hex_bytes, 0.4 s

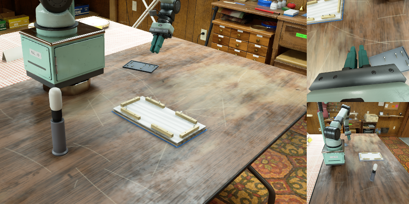R 31 531 1531, -29 75 -60, -84 11 53, 11. Camera 655, 2 46 89, 100 -5 0

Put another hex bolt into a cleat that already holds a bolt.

47FA1065C89A80A7CAE21
